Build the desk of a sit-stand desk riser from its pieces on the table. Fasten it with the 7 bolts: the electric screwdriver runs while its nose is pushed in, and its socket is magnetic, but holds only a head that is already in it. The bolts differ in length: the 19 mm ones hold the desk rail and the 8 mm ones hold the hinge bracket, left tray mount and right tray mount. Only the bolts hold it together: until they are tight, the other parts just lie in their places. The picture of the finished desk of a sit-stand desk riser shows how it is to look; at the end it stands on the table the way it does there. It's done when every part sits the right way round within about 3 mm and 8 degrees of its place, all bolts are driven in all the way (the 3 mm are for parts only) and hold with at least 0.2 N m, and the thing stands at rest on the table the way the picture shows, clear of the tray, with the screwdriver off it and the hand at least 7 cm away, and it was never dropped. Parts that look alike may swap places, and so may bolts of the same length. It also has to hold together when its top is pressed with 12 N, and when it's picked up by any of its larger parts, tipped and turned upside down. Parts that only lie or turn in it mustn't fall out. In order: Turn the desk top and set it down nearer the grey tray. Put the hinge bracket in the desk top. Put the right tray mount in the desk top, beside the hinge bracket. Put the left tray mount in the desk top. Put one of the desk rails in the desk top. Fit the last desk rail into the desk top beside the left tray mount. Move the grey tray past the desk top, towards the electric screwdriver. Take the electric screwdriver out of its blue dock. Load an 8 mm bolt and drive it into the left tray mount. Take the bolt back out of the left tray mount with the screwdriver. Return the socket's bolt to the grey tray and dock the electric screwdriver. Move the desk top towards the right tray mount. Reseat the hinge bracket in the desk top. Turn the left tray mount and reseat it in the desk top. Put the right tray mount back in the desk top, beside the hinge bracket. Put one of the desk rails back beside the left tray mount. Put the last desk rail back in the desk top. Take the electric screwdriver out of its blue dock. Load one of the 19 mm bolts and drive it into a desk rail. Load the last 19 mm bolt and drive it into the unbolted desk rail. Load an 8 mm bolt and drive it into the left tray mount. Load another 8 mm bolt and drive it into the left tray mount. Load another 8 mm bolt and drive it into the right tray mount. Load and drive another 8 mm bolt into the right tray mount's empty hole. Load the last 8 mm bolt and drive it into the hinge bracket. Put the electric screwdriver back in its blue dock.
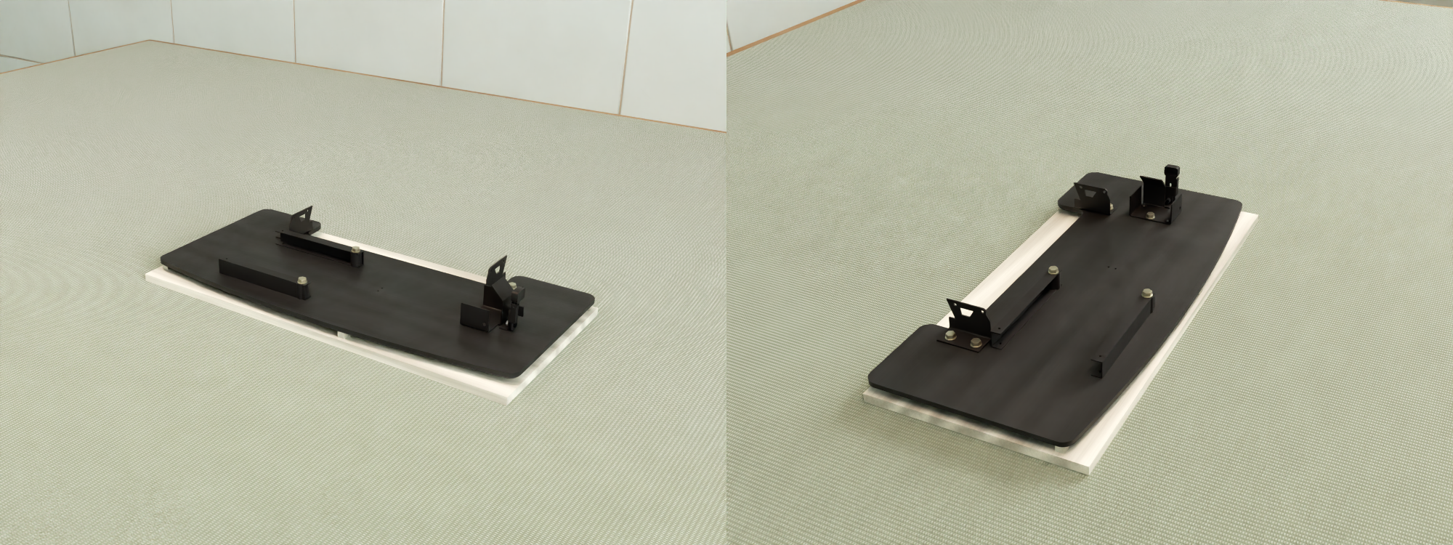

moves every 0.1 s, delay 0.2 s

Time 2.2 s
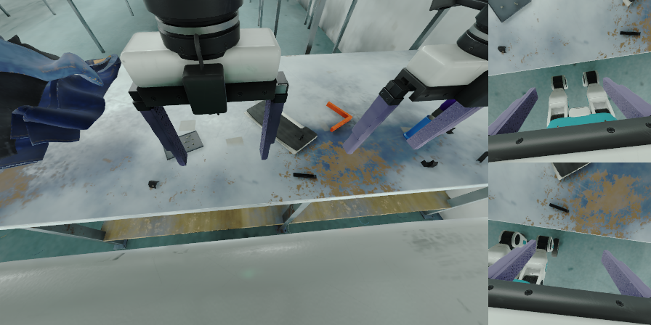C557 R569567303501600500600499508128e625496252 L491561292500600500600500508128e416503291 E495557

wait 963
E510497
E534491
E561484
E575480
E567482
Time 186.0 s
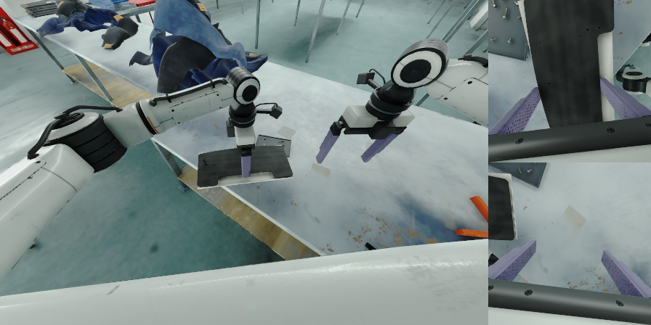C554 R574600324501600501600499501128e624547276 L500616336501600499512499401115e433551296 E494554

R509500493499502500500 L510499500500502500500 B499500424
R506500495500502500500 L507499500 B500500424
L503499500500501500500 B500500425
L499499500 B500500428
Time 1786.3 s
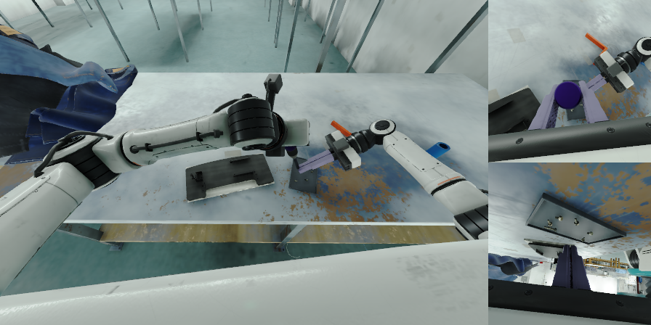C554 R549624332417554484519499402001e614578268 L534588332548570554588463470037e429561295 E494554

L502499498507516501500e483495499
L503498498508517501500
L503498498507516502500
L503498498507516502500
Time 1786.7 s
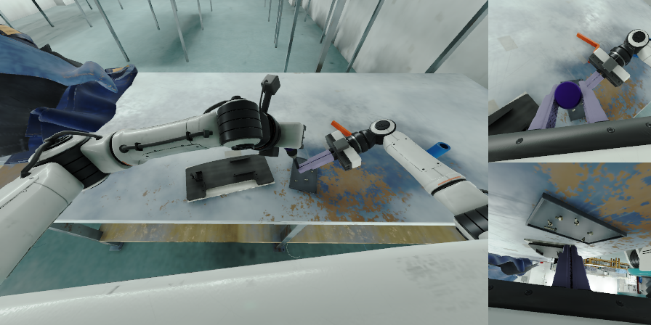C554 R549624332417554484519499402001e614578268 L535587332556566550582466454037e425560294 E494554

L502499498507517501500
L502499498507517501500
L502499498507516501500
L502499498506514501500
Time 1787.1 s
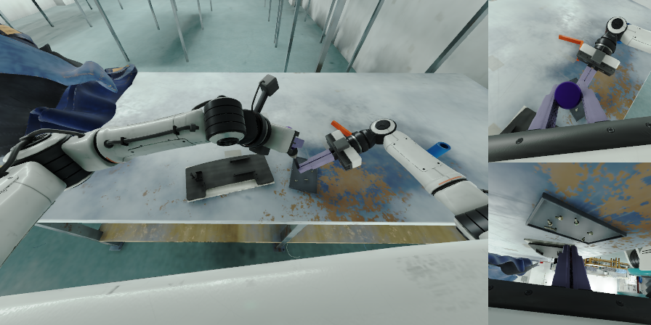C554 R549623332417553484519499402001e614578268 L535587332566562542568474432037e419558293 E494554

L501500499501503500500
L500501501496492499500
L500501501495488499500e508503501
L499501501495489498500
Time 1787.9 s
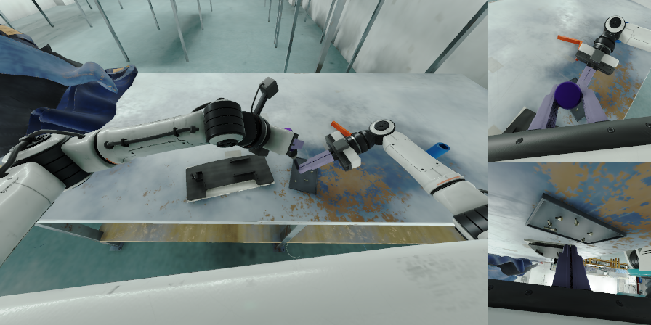C554 R549624332417554484519499402001e614579268 L536588331565562543569474433037e418558293 E494554

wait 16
R499500500500500500515
R499500500500500500510
hold
hold
L500498501500500499500
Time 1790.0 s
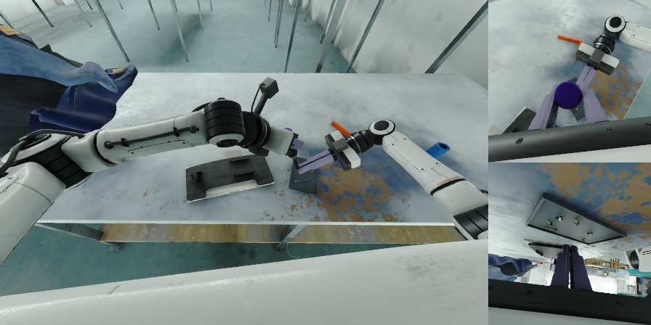C554 R549624332417554484519499402014e614579268 L536588331565563543569474432037e418558293 E494554

hold
R502500500
R505498500
R508496501500500500510
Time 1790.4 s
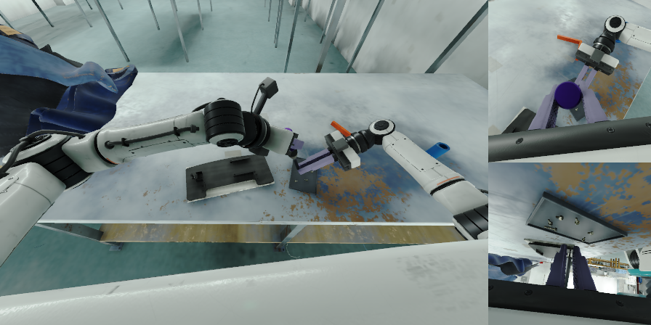C554 R549624332417554484519499402012e614579268 L536588332565562543569474433037e418559293 E494554

R512496502
R514496503
R509498502
hold
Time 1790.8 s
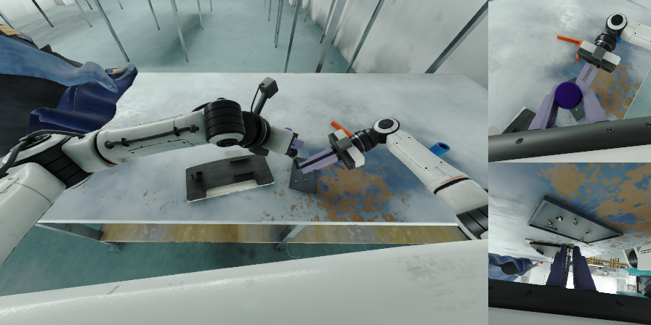C554 R552623332417554484519499402018e615578269 L536588332566562543569474433037e418559293 E494554

R500500500
hold
hold
hold
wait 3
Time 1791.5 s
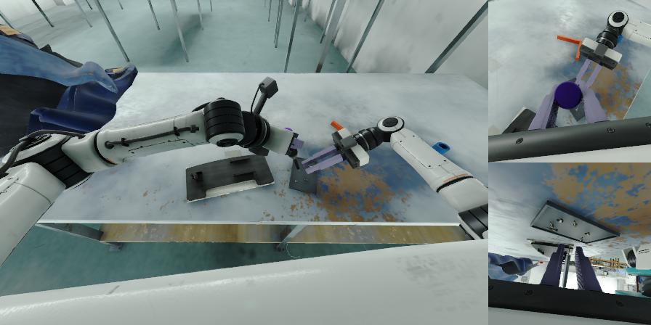C554 R555622333417554484519499402022e615577269 L536588332566562543569474433037e418559293 E494554

hold
hold
hold
hold
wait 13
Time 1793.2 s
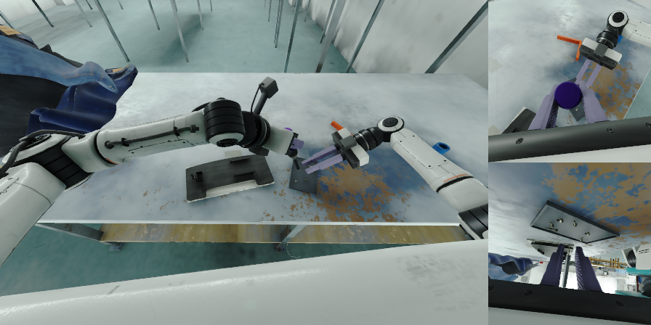C554 R555622333417554484519499402022e615577269 L536588332566562543569474433037e418559293 E494554

hold
hold
hold
hold
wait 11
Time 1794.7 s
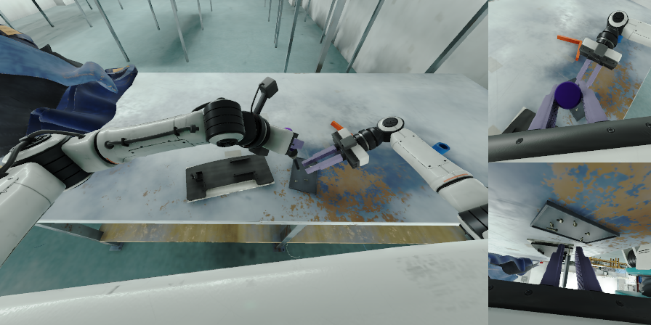C554 R555622333417554484519499402022e615577269 L536588332566562543569474433037e418559293 E494554

hold
hold
hold
hold
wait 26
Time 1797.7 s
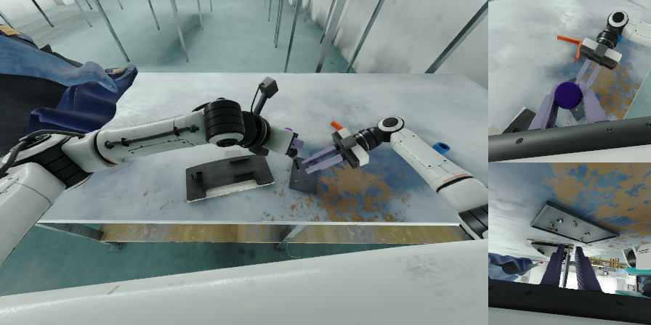C554 R555622333417554484519499402022e615577269 L536588332566562543569474433037e418559293 E494554

hold
hold
hold
hold
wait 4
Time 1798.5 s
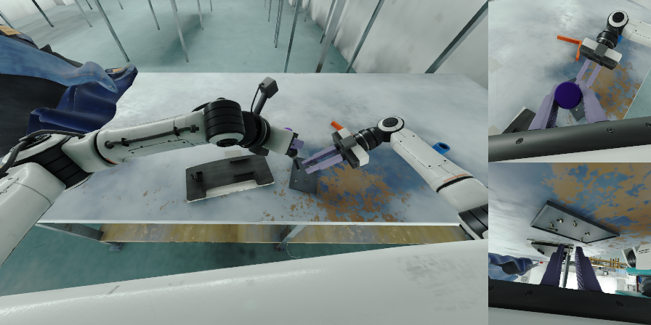C554 R555622333417554484519499402022e615577269 L536588332566562543569474433037e418559293 E494554

hold
hold
hold
hold
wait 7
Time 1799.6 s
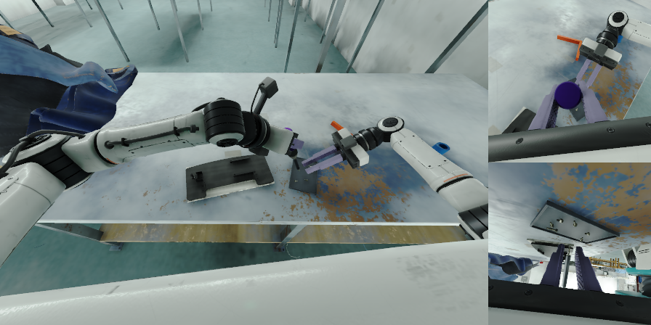C554 R555622333417554484519499402022e615577269 L536588332566562543569474433037e418559293 E494554

hold
hold
hold
hold
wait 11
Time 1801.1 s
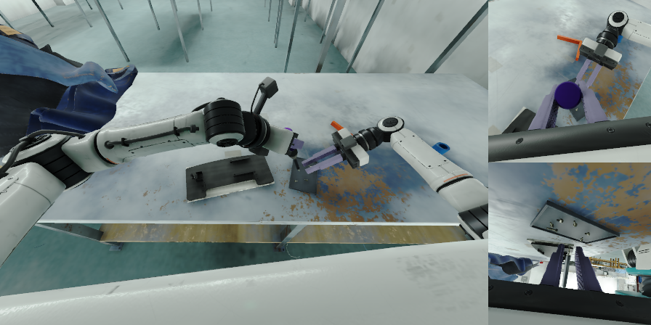C554 R555622333417554484519499402022e615577269 L536588332566562543569474433037e418559293 E494554

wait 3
L500497499
L500489499
L498480500500500501500
L490475504499499503500
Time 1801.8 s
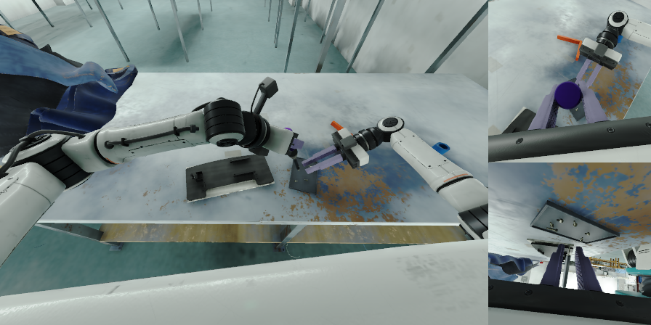C554 R555622333417554484519499402022e615577269 L536588332566562543569474433037e418558293 E494554

R498500501500500500503 L479475508499497505500
R491499503500500499500 L465485513498496508500
R481498506500500498508 L456496516497496511500
R470496509501499496500 L452501518496495512500e482480497
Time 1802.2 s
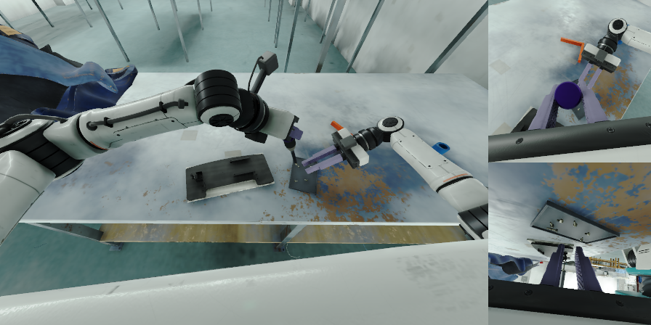C554 R554622333417554484519499402022e615577269 L531578333562566543571476434037e417551295 E494554

R462495510501499495506e487503515 L453502517496495512500
R457494512501499495500 L453500516497495512500
R456494513502499495504 L454498515497495512500
R456496514502499494500 L457501515497495511500
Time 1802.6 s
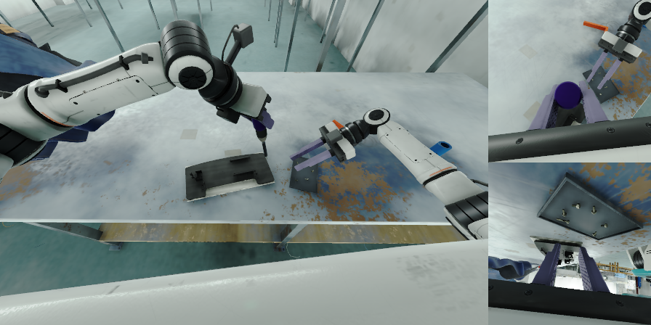C554 R544620336420557483520499402036e611577274 L514576340548576543578485440037e409541293 E494554

R458495515501499494500 L463501514498496510500
R458494514501499495500 L476506508498497507500
R458495512502499495500 L489509504
R460497510502499495500 L497510501
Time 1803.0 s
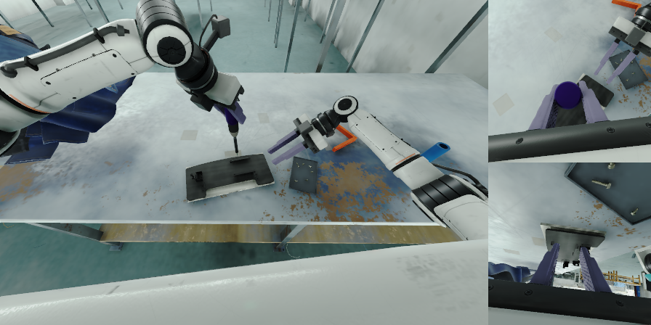C554 R523618343426565483522499402040e600578284 L492578347529586542584498446037e405537291 E494554

R464500508501500496500 L500508499
R473505504501500498500 L501505499
R484508500
R493506499
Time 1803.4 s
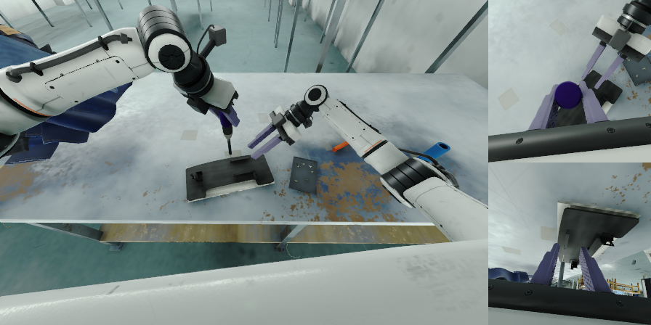C554 R507617347431570482523499403040e587577293 L490582348527587541585499447037e404538291 E494554

hold
hold
hold
hold
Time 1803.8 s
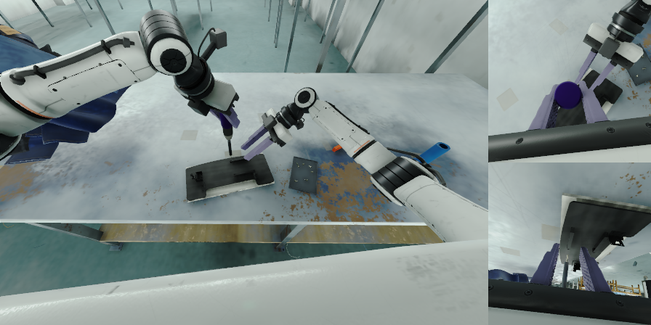C554 R501620348432571483523499403040e584578294 L490583348527587541585499447037e404539291 E494554

hold
hold
hold
hold
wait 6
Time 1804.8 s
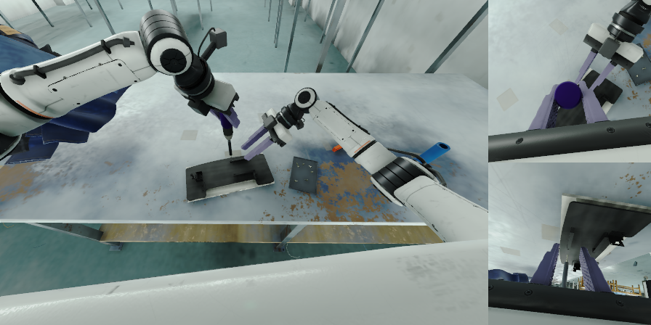C554 R501620348431571483523499403040e584578294 L490583348527587541585499447037e404539291 E494554

hold
hold
hold
hold
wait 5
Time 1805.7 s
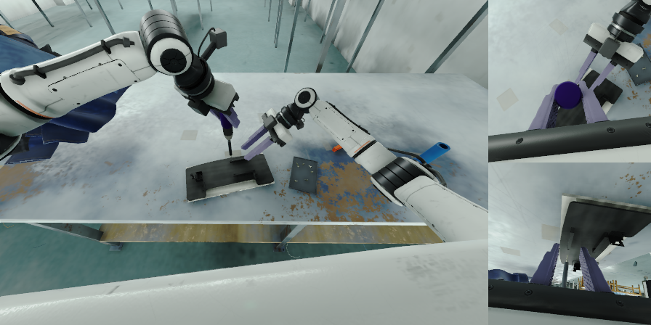C554 R501620348431571483523499403040e584578294 L490583348527587541585499447037e404539291 E494554

hold
hold
hold
hold
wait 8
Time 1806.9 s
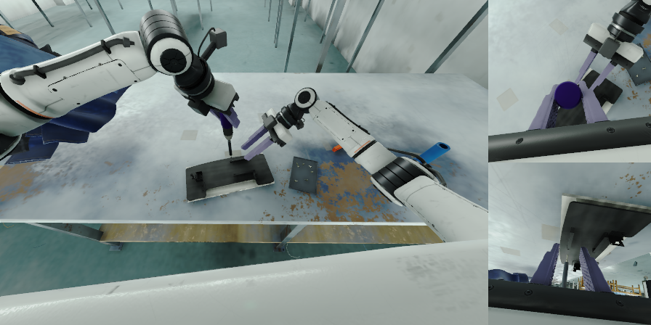C554 R501620348431571483523499403040e584578294 L490583348527587541585499447037e404539291 E494554

hold
hold
hold
hold
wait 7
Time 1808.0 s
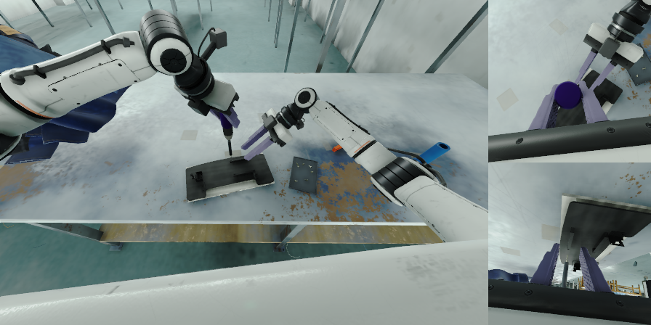C554 R501620348431571483523499403040e584578294 L490583348527587541585499447037e404539291 E494554

hold
hold
hold
hold
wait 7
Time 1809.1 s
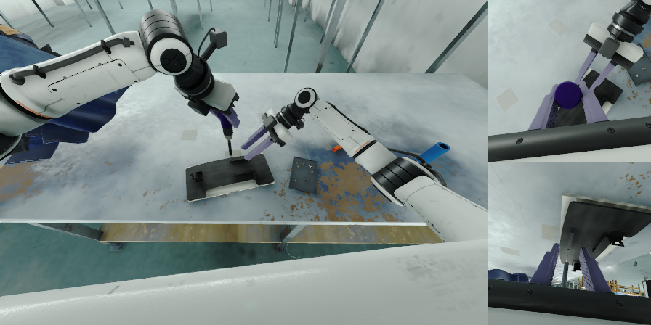C554 R501620348431571483523499403040e584578294 L490583348527587541585499447037e404539291 E494554

hold
hold
hold
hold
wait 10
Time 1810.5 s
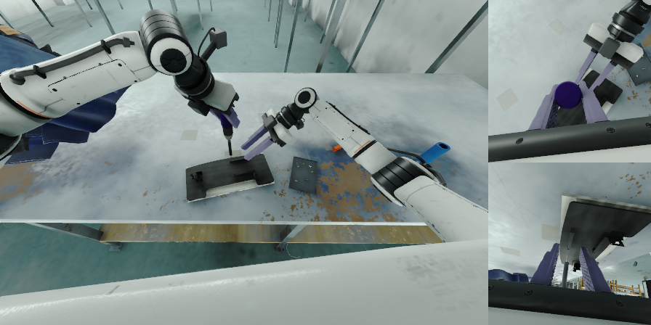C554 R501620348431571483523499403040e584578294 L490583348527587541585499447037e404539291 E494554

hold
hold
hold
hold
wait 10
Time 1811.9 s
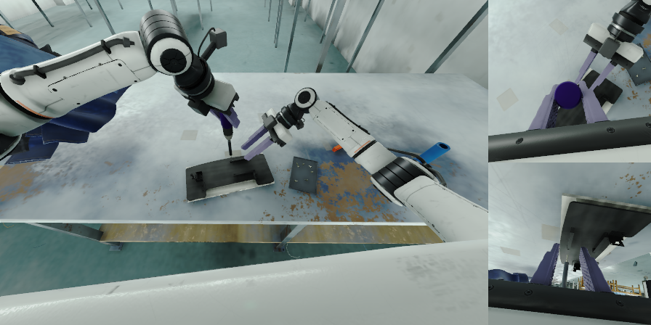C554 R501620348431571483523499403040e584578294 L490583348527587541585499447037e404539291 E494554

hold
hold
hold
hold
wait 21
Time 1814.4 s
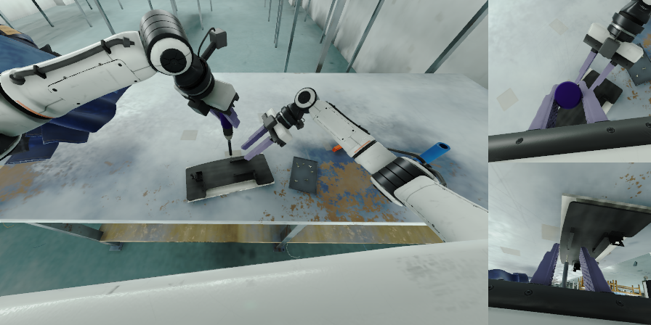C554 R501620348431571483523499403040e584578294 L490583348527587541585499447037e404539291 E494554

hold
hold
hold
hold
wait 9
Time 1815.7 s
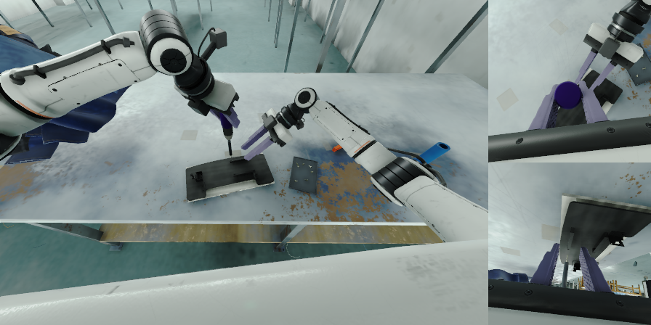C554 R501620348431571483523499403040e584578294 L490583348527587541585499447037e404539291 E494554

hold
hold
hold
hold
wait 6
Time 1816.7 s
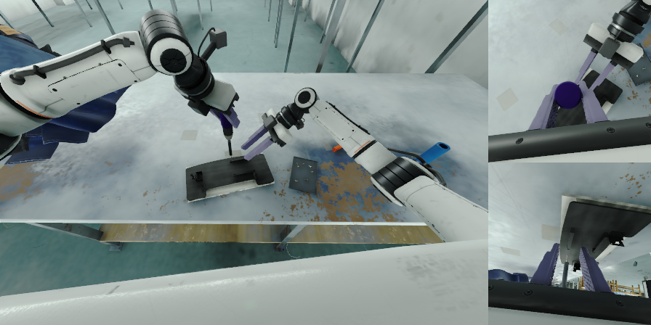C554 R501620348431571483523499403040e584578294 L490583348527587541585499447037e404539291 E494554

hold
hold
hold
hold
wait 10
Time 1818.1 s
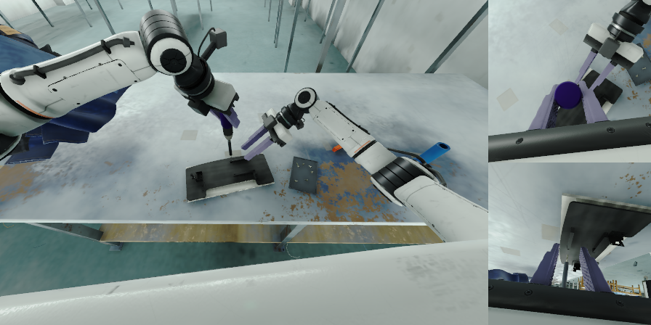C554 R501620348431571483523499403040e584578294 L490583348527587541585499447037e404539291 E494554

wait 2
R499501500500500500478
R497503499
R495505499
R494506499500501499500
R494506499
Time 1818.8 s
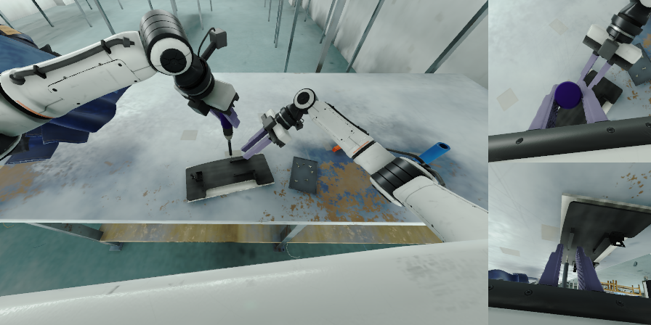C554 R500621347432571483523499403018e584578294 L490583348527587541585499447037e404539291 E494554

R493506499
R493507499
R493507498
R494506498
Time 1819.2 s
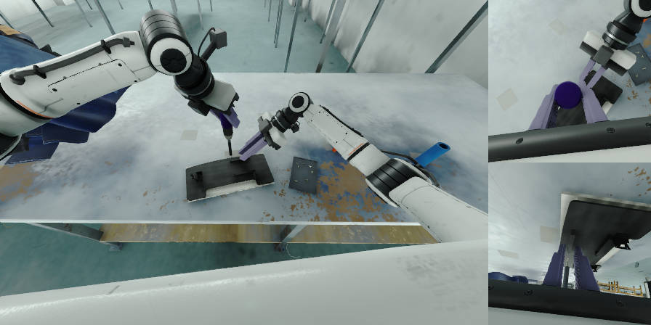C554 R497623347432571483522499403018e582579294 L490583348527587541585499447037e404539291 E494554

R495505499
R496504500
R498503500
R499502499
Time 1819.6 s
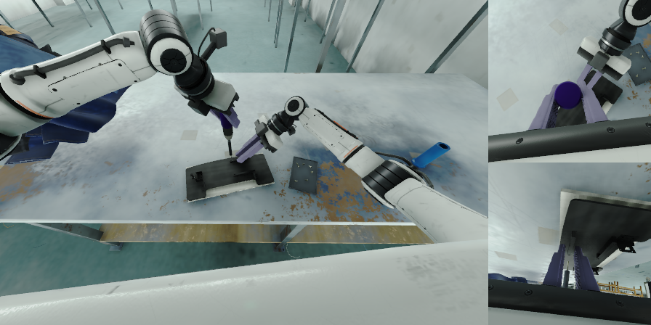C554 R494626347432571483522499403018e580580294 L490583348527587541585499447037e404539291 E494554

R498502499
hold
hold
R500500500500500500482
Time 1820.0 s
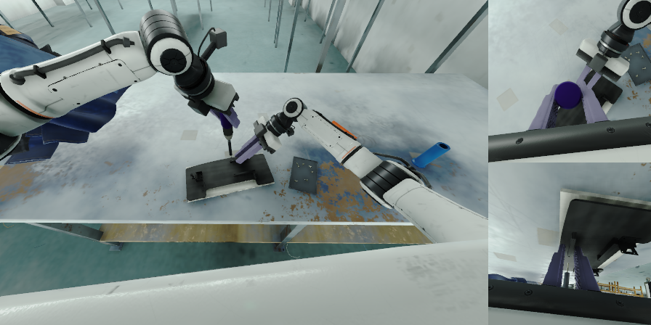C554 R494627346432571484522499403018e579581294 L490583348527587541585499447037e404539291 E494554

hold
hold
hold
hold
hold
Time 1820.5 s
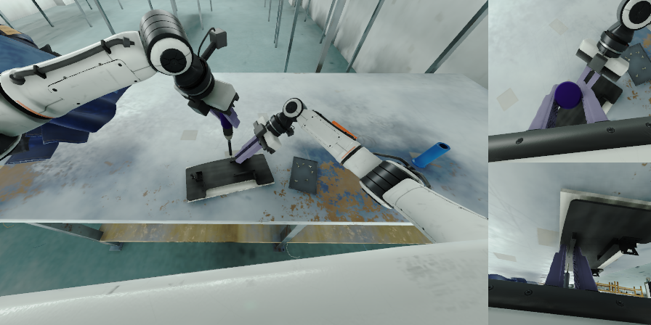C554 R494627346432571483522499403006e579581294 L490583348527587541585499447037e404539291 E494554

hold
hold
hold
hold
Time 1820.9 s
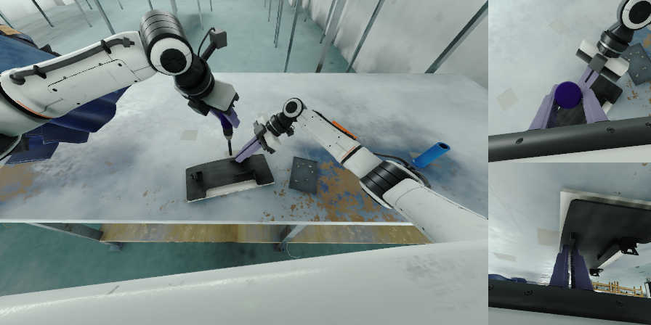C554 R494627346432571484522499403006e579581294 L490583348527587541585499447037e404539291 E494554

hold
hold
hold
hold
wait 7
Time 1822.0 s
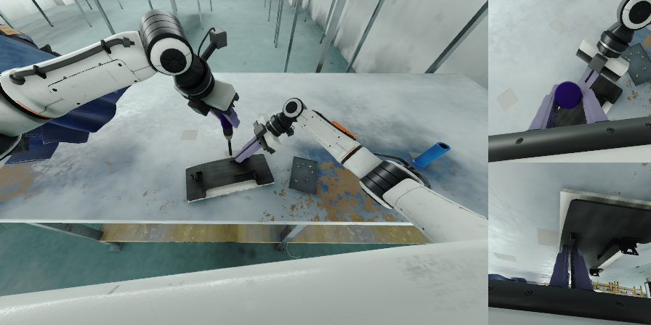C554 R494627346432571484522499403006e579581294 L490583348527587541585499447037e404539291 E494554

hold
hold
hold
hold
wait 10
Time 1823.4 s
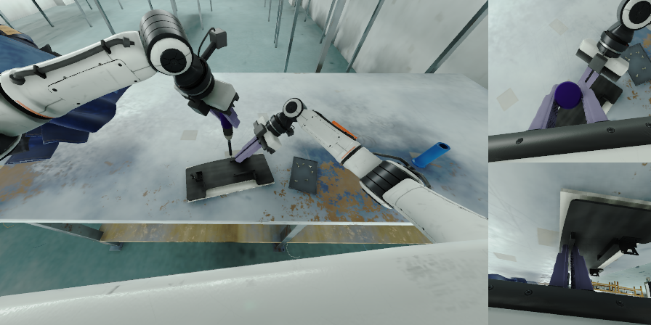C554 R494627346432571484522499403006e579581294 L490583348527587541585499447037e404539291 E494554

hold
hold
hold
hold
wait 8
